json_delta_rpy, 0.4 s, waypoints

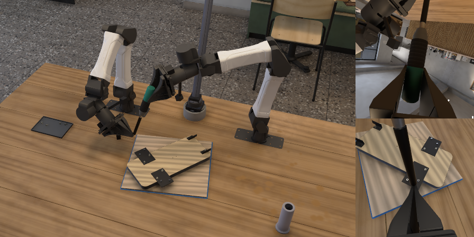R 315 -162 102, 23 75 -63, 96 -8 25, 1. L 284 -95 270, 66 -72 -24, 72 69 -9, 30. Camera 1355 363 1150, -73 -24 -64, -32 95 1

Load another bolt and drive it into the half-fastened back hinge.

{"right": {"position": {"x": 0.0, "y": 0.0, "z": -1.7}, "rotation": {"roll": -0.3, "pitch": 1.7, "yaw": 3.2}, "grip": 0.00}, "left": {"position": {"x": -0.1, "y": -1.3, "z": -2.5}, "rotation": {"roll": 1.0, "pitch": -1.0, "yaw": -3.6}, "grip": 0.26}}
